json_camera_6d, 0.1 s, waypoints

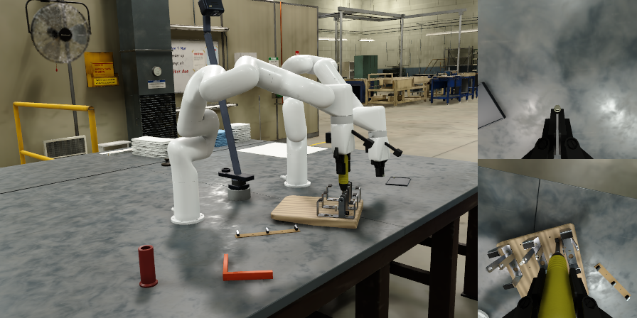R 363 24 1534, 8 98 18, -58 19 -79, 33. L 614 53 1923, 10 99 11, -77 15 -62, 3. Camera 538, -4 -98 -19
{"right": {"position": [0.363, 0.024, 1.534], "rotation": [0.812, 0.045, -0.582, -0.579, 0.190, -0.793], "gripper": 0.033}, "left": {"position": [0.614, 0.053, 1.923], "rotation": [0.630, 0.024, -0.776, -0.770, 0.145, -0.621], "gripper": 0.003}}

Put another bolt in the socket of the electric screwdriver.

{"right": {"position": [0.363, 0.031, 1.535], "rotation": [0.812, 0.036, -0.583, -0.577, 0.198, -0.792], "gripper": 0.000}, "left": {"position": [0.582, 0.055, 1.878], "rotation": [0.226, -0.024, -0.974, -0.971, 0.076, -0.227], "gripper": 0.000}}
